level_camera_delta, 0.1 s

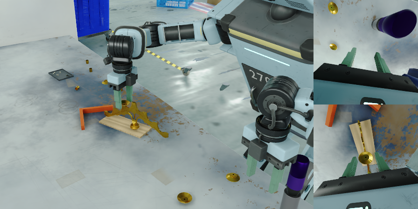R -114 580 1076, 0 100 1, 54 -1 84, 52. L 241 517 595, 0 100 1, 55 1 -84, 55. Base. Camera 1442, 0 48 88, 100 -1 0

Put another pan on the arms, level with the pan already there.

R500495500
